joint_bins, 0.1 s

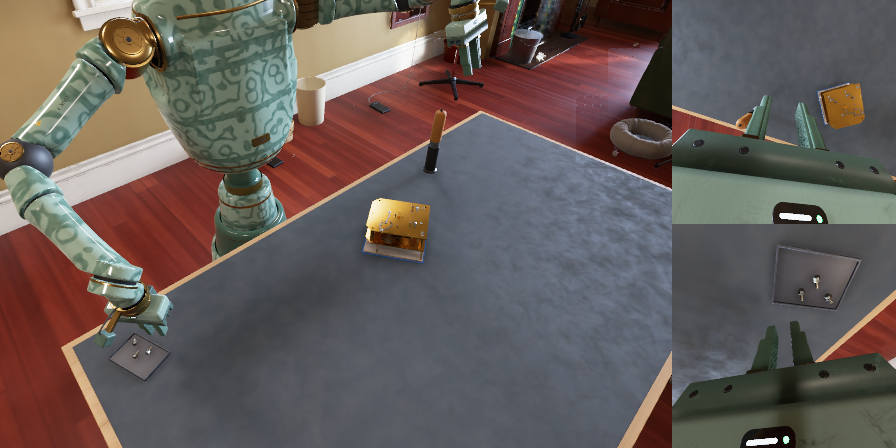R joints 40 65 -62 79 104 -81 -100, 380 -466 81, -10 11 -99, -75 -66 0, 18. L joints 90 70 -66 101 119 -122 74, 484 437 443, 30 14 -94, 10 -99 -12, 33. Torso joints 414. Base. Camera 1026 -527 866, -54 50 -68, 68 74 0

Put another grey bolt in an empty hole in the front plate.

123 127 130 116 130 134 113 41 128 128 128 128 128 128 128 76 128 128 128 128
